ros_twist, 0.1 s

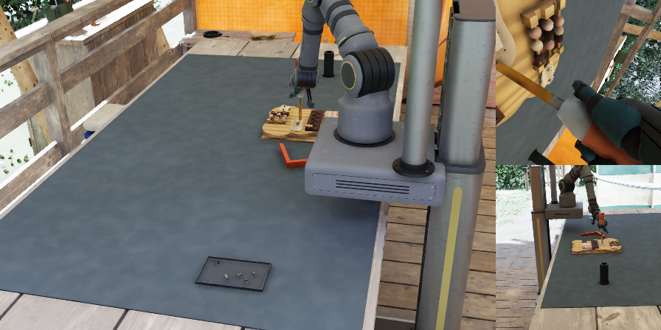R 281 -484 131, -39 -83 -40, 92 -39 -7, 0, tips 57 79 66, 17 26 67, 4 21 55. Base. Camera -45 1407 831, 25 -85 -46, -97 -26 -4

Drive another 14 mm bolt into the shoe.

twist: {linear: {x: 0.000, y: 0.000, z: 0.000}, angular: {x: 0.00, y: 0.00, z: 0.00}}
gripper: {position: 0.000}
thumb: {thumb_x: 0.000, thumb_y: 0.000, thumb_z: 0.000}
index: {index_x: 0.000, index_y: 0.000, index_z: 0.000}
middle: {middle_x: 0.000, middle_y: 0.000, middle_z: 0.000}
cmd_vel: {linear: {x: 0.000, y: 0.000}, angular: {z: 0.00}}
